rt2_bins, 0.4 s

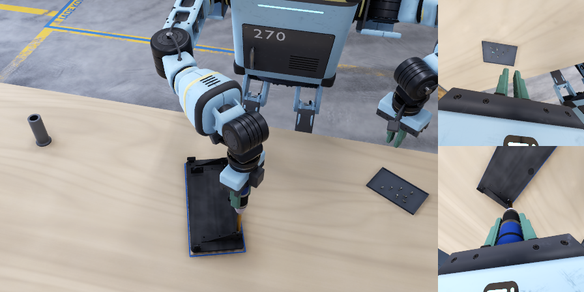R 606 -34 180, 0 0 -100, -93 36 0, 35. L 358 316 204, -10 8 -99, -59 -81 -1, 12. Base. Camera 1185 43 959, -67 -15 -72, -23 97 1

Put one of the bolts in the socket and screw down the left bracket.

0 128 128 128 128 128 128 197 123 141 58 136 141 126 228 128 128 128
